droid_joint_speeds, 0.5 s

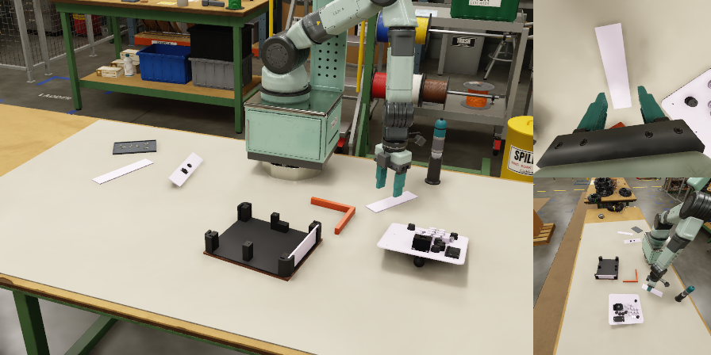R joints -83 50 -17 122 53 16 54, 145 333 58, 1 0 -100, 56 83 0, 54. Camera 1645 509 829, -84 -31 -45, -34 94 0

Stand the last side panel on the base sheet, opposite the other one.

[0.07, 0.18, 0.22, -0.07, 0.14, -0.20, -0.01, 0.42]
